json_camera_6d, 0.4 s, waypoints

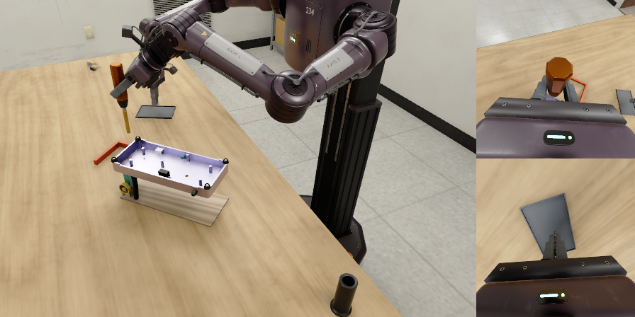R -337 -231 1519, -6 86 51, -24 48 -84, 2. L -320 -183 997, -77 50 40, 2 -60 80, 29. Base. Camera 782, 0 -80 -60
{"right": {"position": [-0.337, -0.231, 1.519], "rotation": [0.968, 0.177, -0.176, -0.241, 0.483, -0.842], "gripper": 0.002}, "left": {"position": [-0.320, -0.183, 0.997], "rotation": [-0.641, -0.624, -0.447, 0.025, -0.599, 0.800], "gripper": 0.029}, "base": [0.000, 0.000, 0.000]}

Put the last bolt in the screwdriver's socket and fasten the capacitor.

{"right": {"position": [-0.320, -0.209, 1.481], "rotation": [0.863, -0.047, 0.503, 0.486, 0.351, -0.800], "gripper": 0.000}, "left": {"position": [-0.279, -0.228, 1.064], "rotation": [-0.628, -0.690, -0.360, 0.204, -0.592, 0.780], "gripper": 0.020}, "base": [0.000, 0.000, 0.000]}
